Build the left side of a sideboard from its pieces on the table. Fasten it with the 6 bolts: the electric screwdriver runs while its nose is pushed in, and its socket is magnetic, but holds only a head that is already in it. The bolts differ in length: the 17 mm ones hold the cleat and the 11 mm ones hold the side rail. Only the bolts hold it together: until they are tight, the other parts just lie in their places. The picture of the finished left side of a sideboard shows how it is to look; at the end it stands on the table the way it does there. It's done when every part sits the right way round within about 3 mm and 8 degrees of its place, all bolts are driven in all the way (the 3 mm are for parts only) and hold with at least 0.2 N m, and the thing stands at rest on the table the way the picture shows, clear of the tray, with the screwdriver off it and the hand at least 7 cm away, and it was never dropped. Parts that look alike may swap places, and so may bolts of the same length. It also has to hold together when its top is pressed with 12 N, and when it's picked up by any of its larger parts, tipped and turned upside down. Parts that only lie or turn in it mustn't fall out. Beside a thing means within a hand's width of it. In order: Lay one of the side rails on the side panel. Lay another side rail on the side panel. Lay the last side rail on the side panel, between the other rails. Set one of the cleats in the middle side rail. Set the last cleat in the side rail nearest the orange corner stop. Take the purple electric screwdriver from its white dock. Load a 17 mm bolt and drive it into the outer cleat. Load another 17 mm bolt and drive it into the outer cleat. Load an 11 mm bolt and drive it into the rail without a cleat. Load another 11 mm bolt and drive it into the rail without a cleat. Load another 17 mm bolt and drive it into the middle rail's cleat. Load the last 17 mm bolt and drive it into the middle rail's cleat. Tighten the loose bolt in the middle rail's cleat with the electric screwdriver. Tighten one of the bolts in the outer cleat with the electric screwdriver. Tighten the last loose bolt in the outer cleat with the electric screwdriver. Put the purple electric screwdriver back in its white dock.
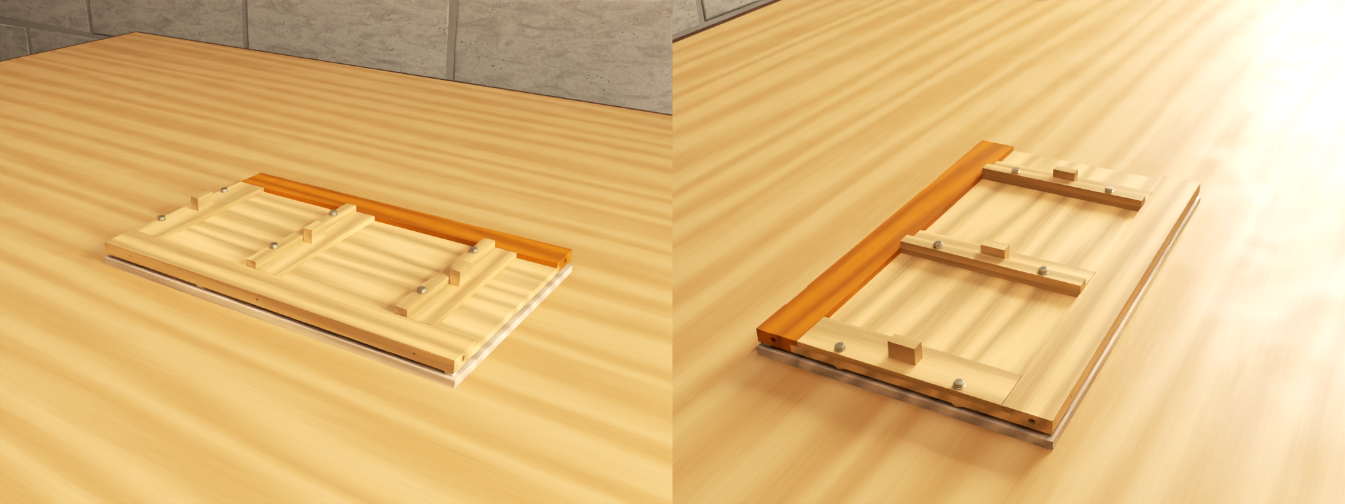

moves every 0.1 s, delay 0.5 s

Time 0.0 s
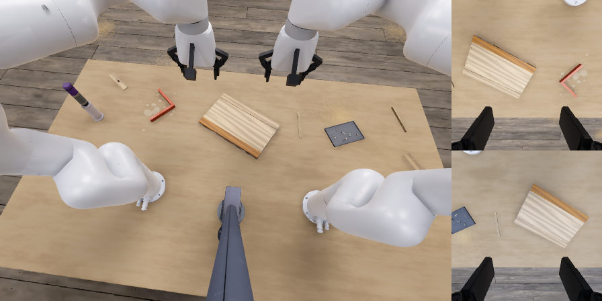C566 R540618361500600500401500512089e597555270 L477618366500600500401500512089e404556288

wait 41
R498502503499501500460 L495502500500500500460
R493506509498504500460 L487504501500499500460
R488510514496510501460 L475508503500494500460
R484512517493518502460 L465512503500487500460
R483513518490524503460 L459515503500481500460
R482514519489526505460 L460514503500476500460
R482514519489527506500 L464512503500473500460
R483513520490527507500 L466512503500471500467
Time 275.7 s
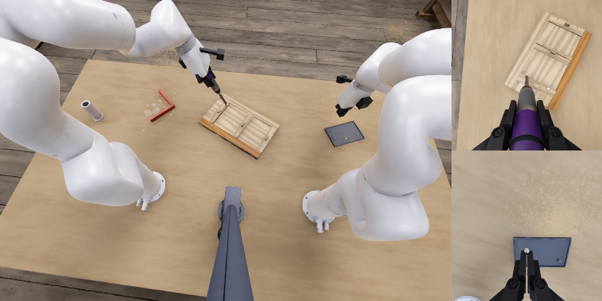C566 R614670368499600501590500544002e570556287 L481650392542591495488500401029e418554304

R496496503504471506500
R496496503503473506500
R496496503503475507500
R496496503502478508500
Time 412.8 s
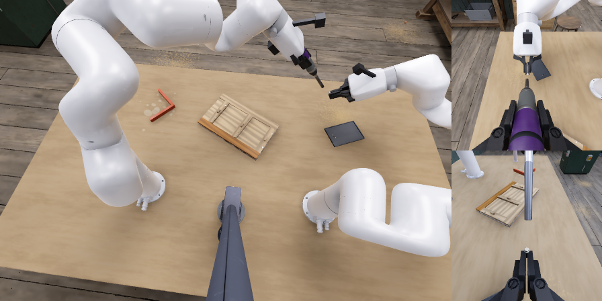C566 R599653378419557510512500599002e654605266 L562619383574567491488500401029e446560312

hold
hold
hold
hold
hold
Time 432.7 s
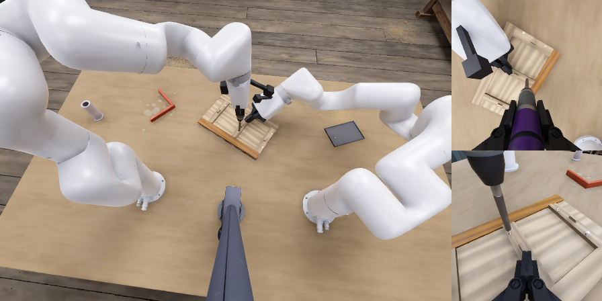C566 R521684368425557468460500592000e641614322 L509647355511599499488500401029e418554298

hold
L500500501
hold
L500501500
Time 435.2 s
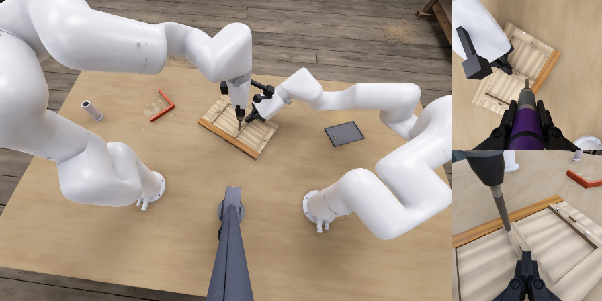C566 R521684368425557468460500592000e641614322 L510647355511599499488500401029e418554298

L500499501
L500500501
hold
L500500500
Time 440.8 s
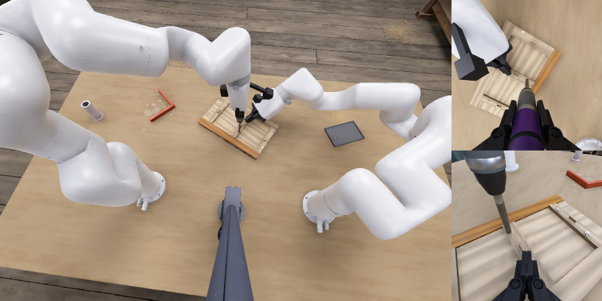C566 R521684368425557468460499592000e641615322 L509650355512599499488501401029e419554298

hold
hold
hold
hold
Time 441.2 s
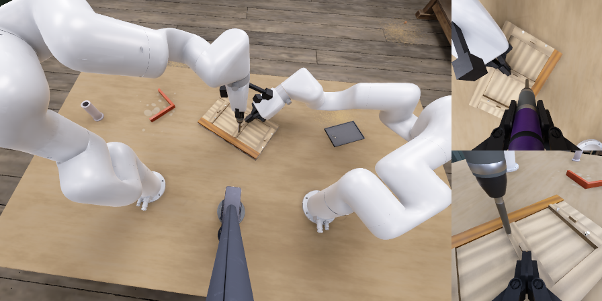C566 R521684368425557468460499592000e641615322 L509650355512599499488501401029e419554299

hold
hold
hold
hold
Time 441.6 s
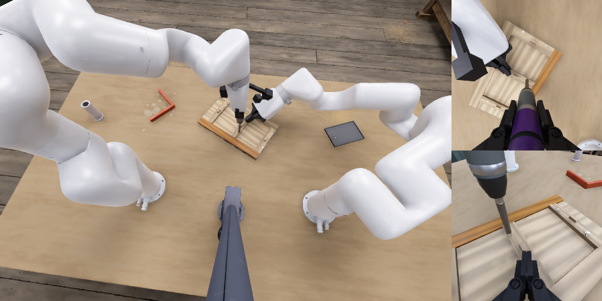C566 R521684368425557468460499592000e641615322 L509650355512599499488501401029e419554299

hold
hold
hold
hold
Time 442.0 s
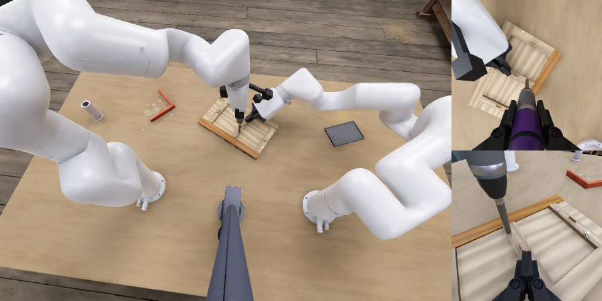C566 R521684368425557468460499592000e641615322 L509650355512599499488501401029e419554299

hold
L497507499
hold
L498506499
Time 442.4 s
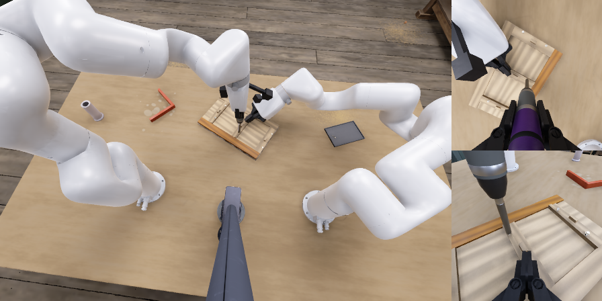C566 R521684368425557468460499592000e641615322 L509650355512599499488501401029e419554299

L498504499
L498502499
L498502499
L499502500
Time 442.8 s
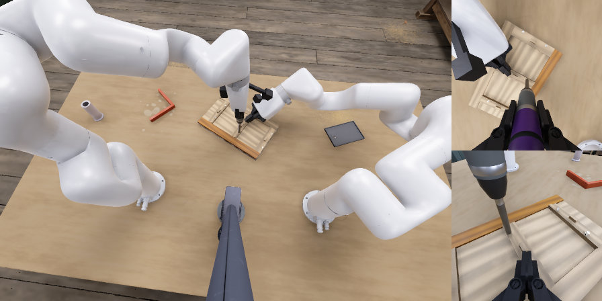C566 R521684368425557468460499592000e641615322 L509651355512599499488501401029e419554299

hold
hold
hold
hold
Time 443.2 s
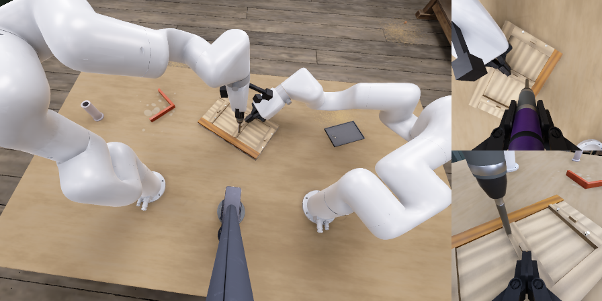C566 R521684368425557468460499592000e641615322 L509650355512599499488501401029e419554298

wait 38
R501503500500500500505
R501502500 L498501500
R501500500 L497500500500500500500e495500502
R504495502 L494500501499500497500
R509488505 L491500501499500494500
R521480508501500497500 L488501501499500492500
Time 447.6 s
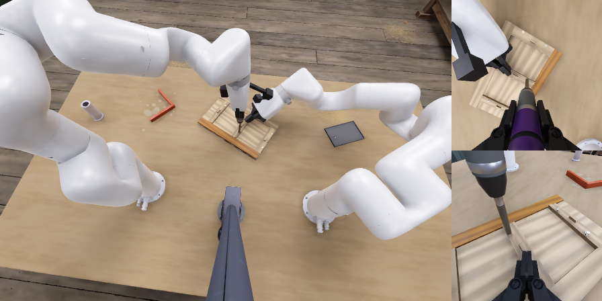C566 R521684368425557468460499592000e641615322 L510650355511599499488500401029e419554299

R534477508503500492500 L485501501499500489500
R545480504506500485500 L484502502498500488500
R552486498509500477500 L483502502498500487500
R552495494510500474500 L485502502498500488500
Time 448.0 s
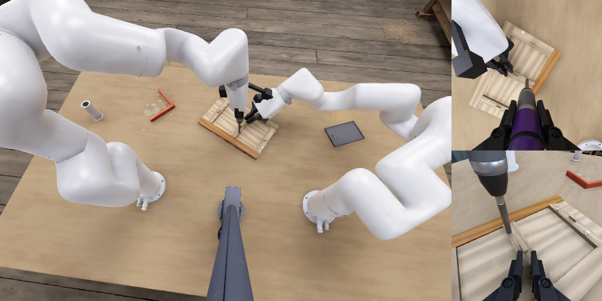C566 R522682369424557468460499592011e642614321 L508650355517599498488500401029e415554298

R549500492511500474500 L485503502498500489500
R539504492508504479500 L488502502498500491500
R527502495505510485500 L490500501499500492500
R519502496502517489500 L491497501499500494500
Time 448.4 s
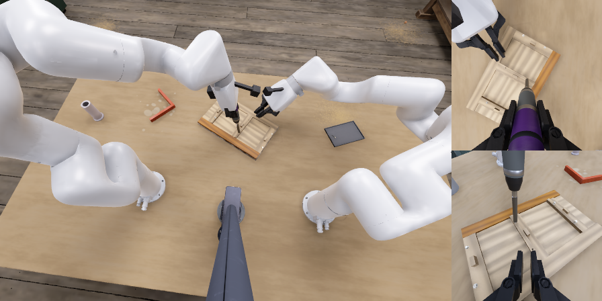C566 R537675371433569472461499592011e644599310 L502651356531595497488500401029e405556296

R515502497502522491500 L493495501499500495500
R513502497501525492500 L496491501499500496500
R513502498501528492500 L498487501
R514501498500530492500 L502483502
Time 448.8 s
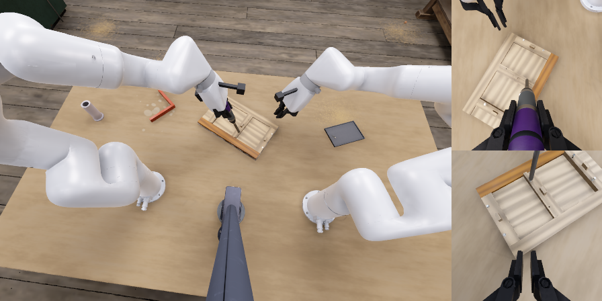C566 R555675368459590485465500594011e639581296 L497652356545589495488500401029e396558295

R513502496499529493500 L506481504
R514502497498530493500 L511479505500500499500
R513502497497530493500 L515478506500500498500
R513501497497530493500 L520479507500500497500
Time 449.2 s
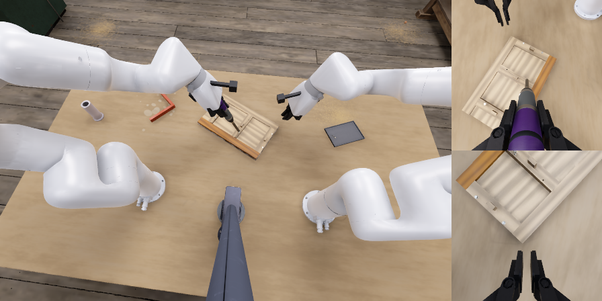C566 R562676367470595500502500600011e630571287 L494649357551586494488500401029e391560293

R514501496496530493500e478489494 L524481510500500496500
R514501497495529494500 L524485511499500495500
R514501497495530495500 L525485512499500494500
R513501496494530495500 L524486512500500494500
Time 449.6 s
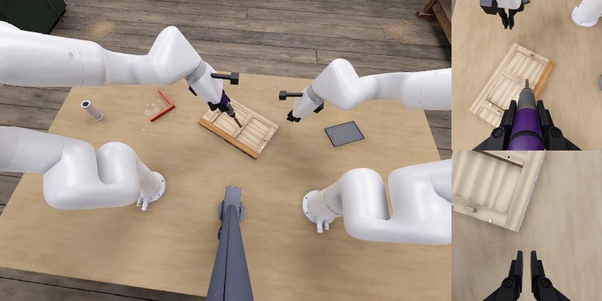C566 R567677366481598507539501592011e618562282 L497642358552585494488500401029e392560293

R513501496493529496500 L525488511500500494500
R512501496493529497500 L525489512500500494500
R513501495493529497500 L525489511500500495500
R512501496493530498500 L525487511500500495500
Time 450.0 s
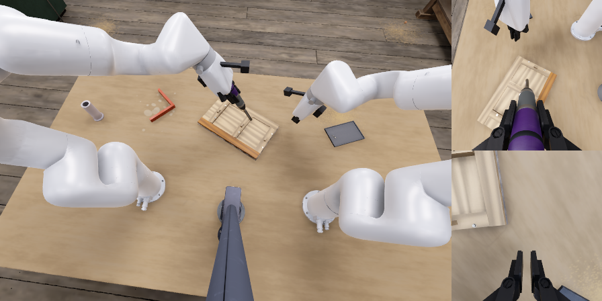C566 R572677364493600507574501568011e609558280 L507635362557582493488499401029e398557298

R513500497493530499500e490498506 L525487512499500494500
R513501496493529500500 L525488512499500494500
R513500497494530500500 L526488511499500494500
R512502496495530501500 L527488511500500495500
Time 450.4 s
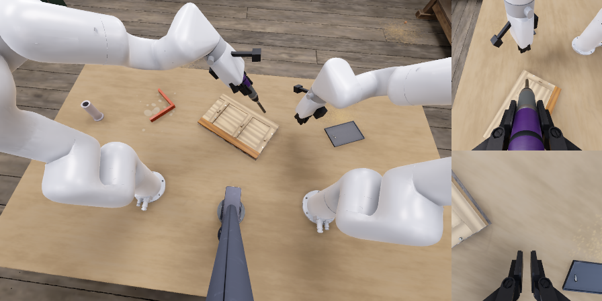C566 R578678363499600499595501531011e603556281 L517630367563577492488500401029e406556302

R512502498498530501500 L526488512500499495500
R513502497499530500500 L526488512500499494500
R512501497499530500500e507501493 L527488511499500494500
R512501497500530500500 L526490510499500495500
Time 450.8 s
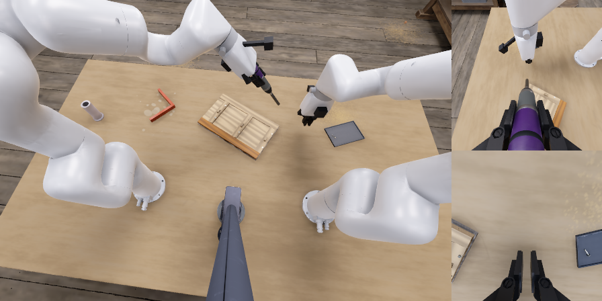C566 R583678361498599489599500488011e598555283 L528625372568572491488500401029e416554305

R513501497500531500500 L527490511500500496500
R512501496500530500500 L526491512500499497500
R513500498500531500500 L527493510500500498500
R513502496500530500500 L525496508
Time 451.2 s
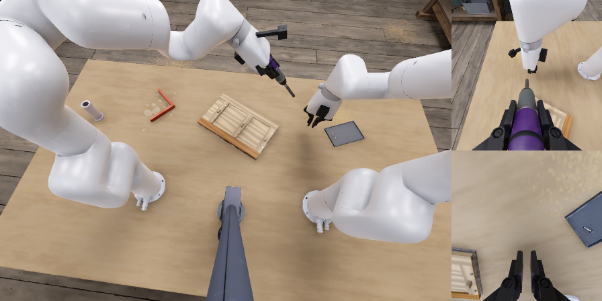C566 R588679360493599488585500448011e599555281 L539620376574567491488500401029e428555305

R512502497500530500500 L521499507e525508500
R512502497500530500500 L517501505
R513502498500531500500 L514503502
R513501498500530500500 L510504501
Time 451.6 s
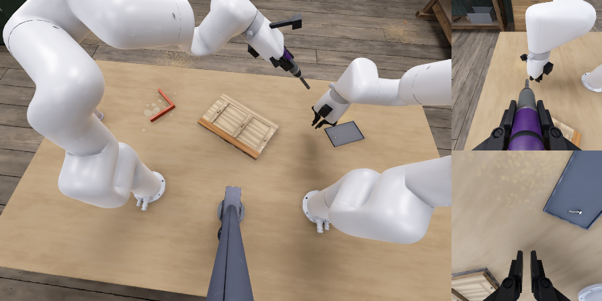C566 R593679359488599492554500416011e601556278 L550617381576564491488500401029e440557306

R513501497500530500500e502501492 L507504500
R512502496500530500500 L505504500
R513502497500530500500 L505502500
R513502497500531500500 L503504500500500499500
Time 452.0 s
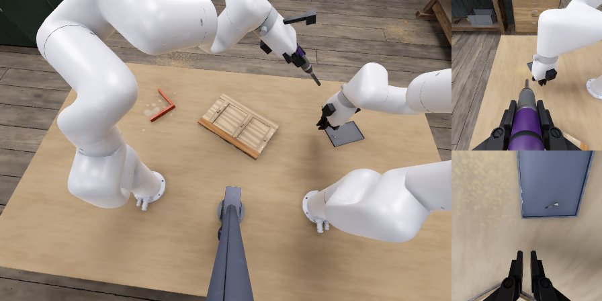C566 R599680357486599498513500401011e600556275 L559617383577564491488500401029e449560306

R513503497500531500500
R513503497500528500500
R513504496500525500500
R514505497500521499500
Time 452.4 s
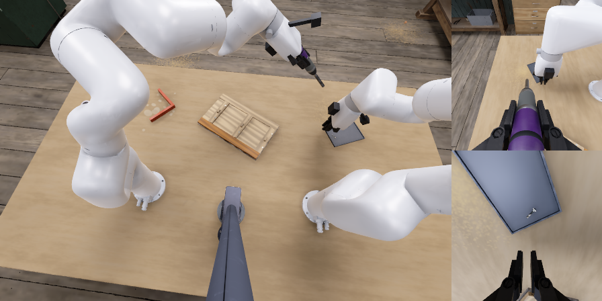C566 R604680356487599504470500404011e600556272 L562618383577563491488500401029e451561307

R513507498500515499500
R509508499500509500500 L500499500
R505509499
R501506500
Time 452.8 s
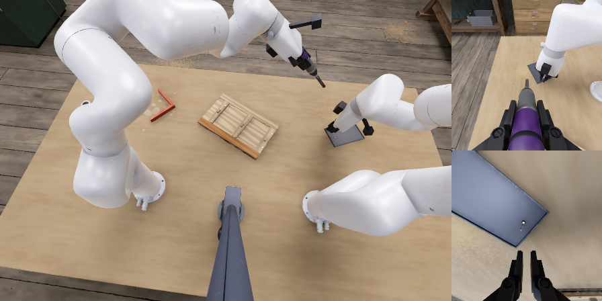C566 R609681355489599509433499425011e598555271 L562619383577563491488500401029e452561307

hold
hold
hold
hold
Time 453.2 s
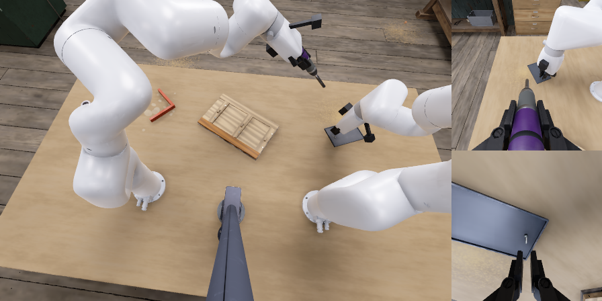C566 R614684354491599511420499440011e596555275 L562619383577563491488500401029e452561307

hold
hold
hold
hold
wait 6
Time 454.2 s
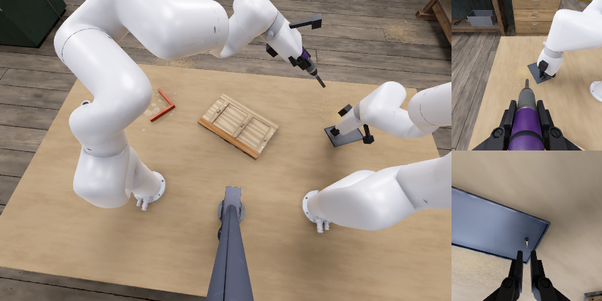C566 R614685354491599511420500440011e596555276 L562619383577563491488500401029e452561307

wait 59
R500502500503500502500
R500506500507500505500e510502499
R501509499510500508500
R502508500510500507500
R501507499508500506500
R499506500506500504500
R500504500
hold
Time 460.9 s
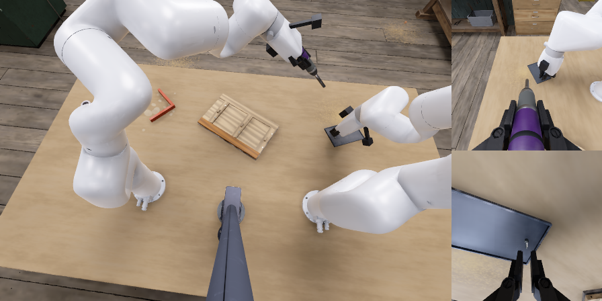C566 R614687354485597519421500439011e599555276 L562619383577563491488500401029e452561307

hold
R500500499500501500497
hold
R500500500500500500500
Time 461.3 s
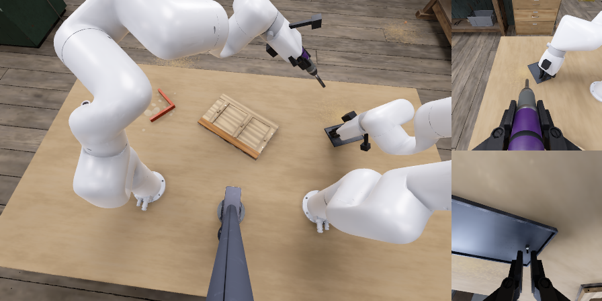C566 R614690354479594527421500439011e606557274 L562619383577563491488500401029e452561307

hold
hold
R500501500
R500502500
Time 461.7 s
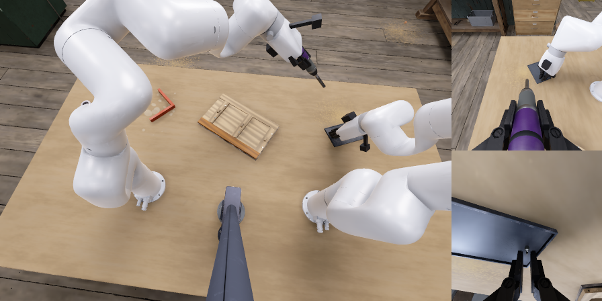C566 R614690353479594527420500440006e606557274 L562619383577563491488500401029e452561307

R500502500
hold
hold
R500501500
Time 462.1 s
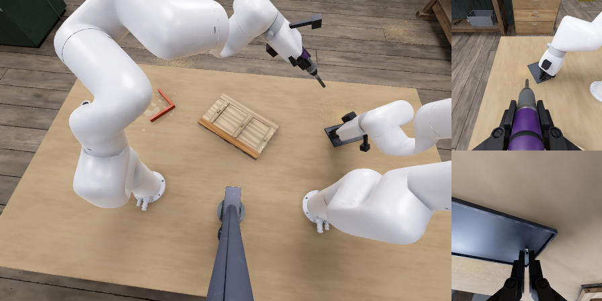C566 R614690354479594527420500440006e606557275 L562619383577563491488500401029e452561307

hold
hold
hold
hold
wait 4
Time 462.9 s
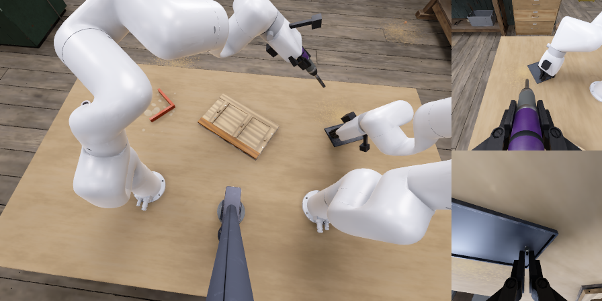C566 R614690354479594527420500440006e606557275 L562619383577563491488500401029e452561307

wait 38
R501500499
R501500498
R502500497
hold
R502500498
R501500498
R500501499500500500494
hold
R500501500
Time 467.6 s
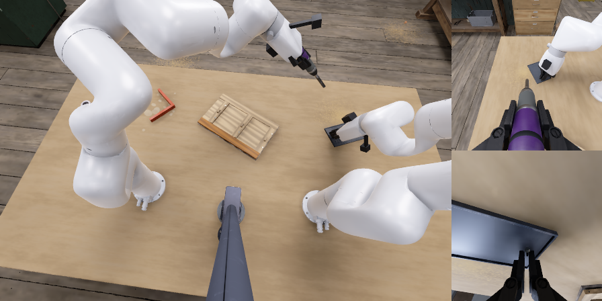C566 R615690353479594527420500440006e606557274 L562619383577563491488500401029e452561307

hold
hold
hold
R499499499
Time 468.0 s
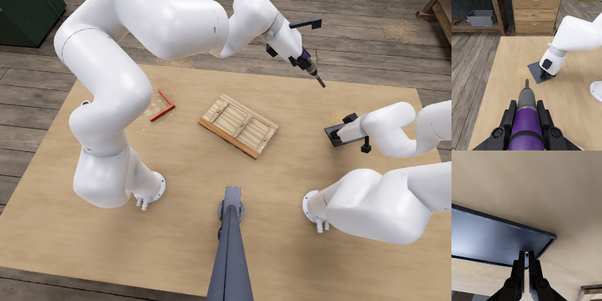C566 R615690353479594527420500440006e606557274 L562619383577563491488500401029e452561307

R499491499
R499483501500499500500
R501480503500494500500
R501483503499487500500
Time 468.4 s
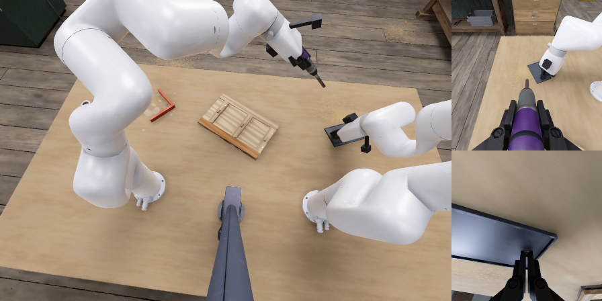C566 R615690353479594527420500440002e606557274 L562619383577563491488500401029e452561307

R502487504498480499500
R502490505498475498500
R502492505497472496500
R503492506497471495500
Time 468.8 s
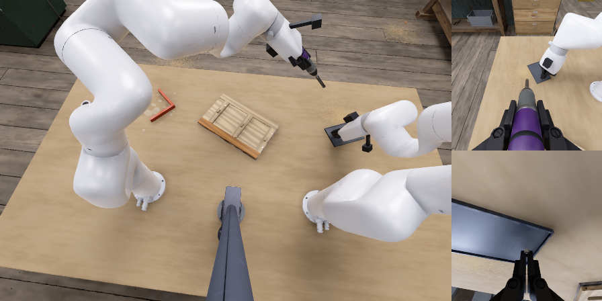C566 R615686353479594527421500439002e603557268 L562619383577563491488500401029e452561307

R503494506497470494500
R504495506497470494500
R503495507498469492500e495498515
R504495508499471492500
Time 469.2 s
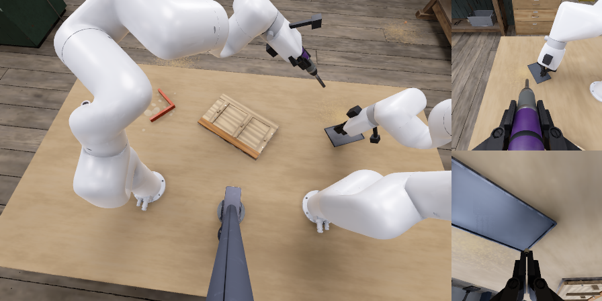C566 R616681355475595517447501415002e603557269 L562619383577563491488500401029e452561307

R504495508500471492500
R503496508500470492500
R503497507501470492500
R503496508502470493500
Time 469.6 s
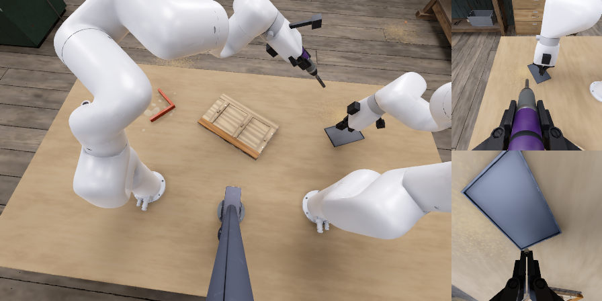C566 R617679357479598504482500402002e601556276 L562619383577563491488500401029e452561307

R504496509504471493500e505501497
R503496510504470493500
R503498509505470494500
R502497510505470495500
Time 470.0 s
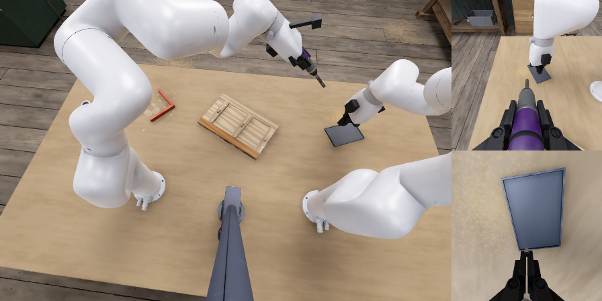C566 R618677360490599497525500403002e598555279 L562619383577563491488500401029e452561307

R504497509506471495500
R503497510507471495500e512503491
R503498509507471496500
R502497510507470497500
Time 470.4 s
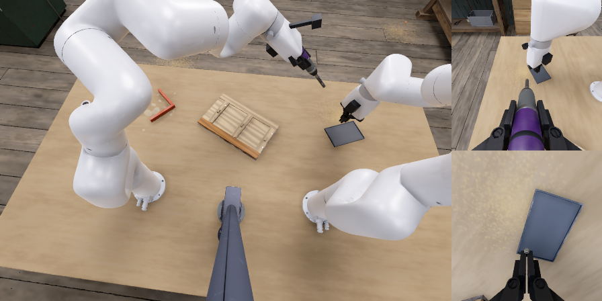C566 R620675364500600500563500422002e600556278 L562619383577563491488500401029e452561307

R502496510507470498500
R502496509508471499500
R500497509508471500500
R499497509508471501500e532515485
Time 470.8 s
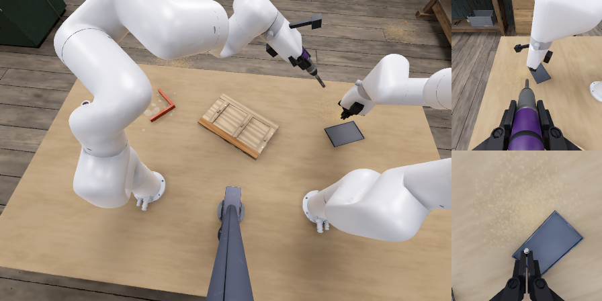C566 R621674368505599510589500455002e604556275 L562619383577563491488500401029e452561307

R499496510508470502500
R500496509507471502500
R498495509507471503500
R497494508507471503500
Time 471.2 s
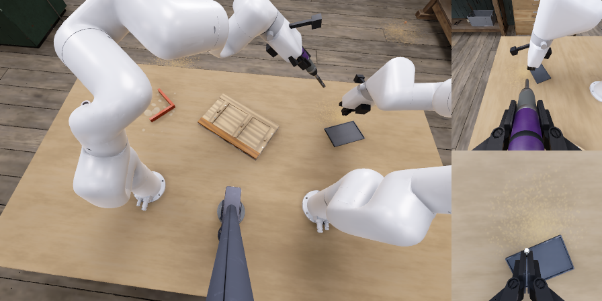C566 R622673372501598522600500496002e611559270 L562619383577563491488500401029e452561307

R496494506506470504500
R493493506506470505500
R493494505505470506500
R492493504504471506500
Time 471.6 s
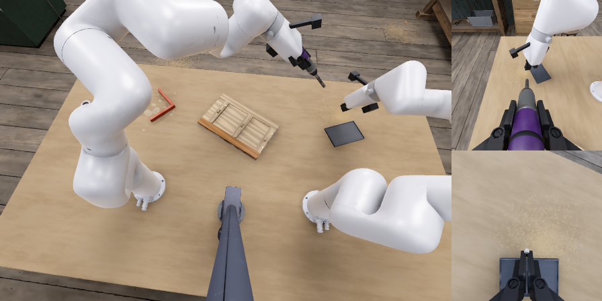C566 R621671376487595530592500539002e627568264 L562619383577563491488500401029e452561307

R491493502503470507500
R492493501503471507500
R491494500502474508500
R490493499502477509500
